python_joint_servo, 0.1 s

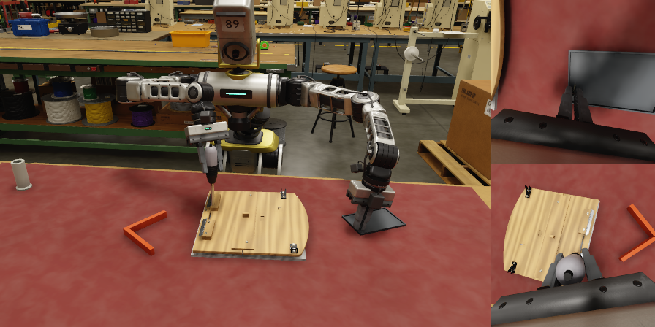R joints 101 19 -88 87 -96 76 -141, 534 1 154, 38 22 -90, 50 -86 0, 33. L joints 95 50 -108 52 -69 78 14, 551 412 18, 5 -18 -98, -25 95 -18, 6. Torso joints 258. Base. Camera 1506 226 628, -90 -12 -42, -14 99 0
right.servo_j([1.769, 0.337, -1.542, 1.510, -1.669, 1.322, -2.461])
right.gripper.move(0.033)
left.servo_j([1.656, 0.864, -1.877, 0.913, -1.197, 1.368, 0.252])
left.gripper.move(0.006)
torso.move(0.258)
base.move(0.000, 0.000, 0.000)

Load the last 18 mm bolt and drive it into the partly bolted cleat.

right.servo_j([1.756, 0.336, -1.551, 1.511, -1.677, 1.312, -2.459])
right.gripper.move(0.023)
left.servo_j([1.664, 0.880, -1.878, 0.928, -1.200, 1.374, 0.252])
left.gripper.move(0.005)
